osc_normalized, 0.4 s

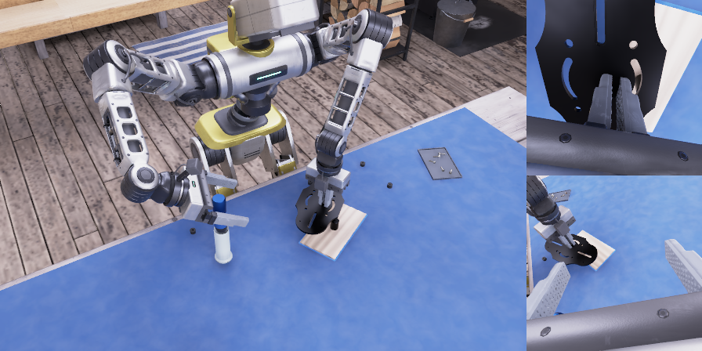R 482 -287 1085, 22 86 -47, 97 -26 0, 104. L 373 35 834, 0 0 -100, 89 46 0, 7. Base. Camera 1171 -601 1854, -65 36 -68, 48 88 0

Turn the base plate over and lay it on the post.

[0.000, 0.000, 0.000, 0.000, 0.000, 0.000, -0.89, 0.301, 0.059, -0.049, 0.008, 0.004, -0.003, 1.00, 0.000, 0.000, 0.000]
